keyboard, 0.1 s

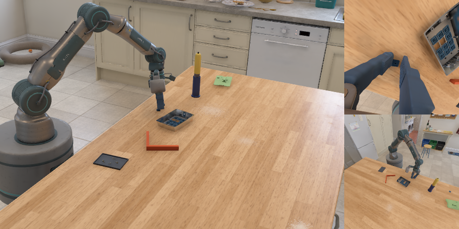R -27 888 1893, 13 97 -22, -3 -22 -98, 21. Base. Camera 914, 1 44 90, 100 -3 0

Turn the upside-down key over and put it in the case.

> f2
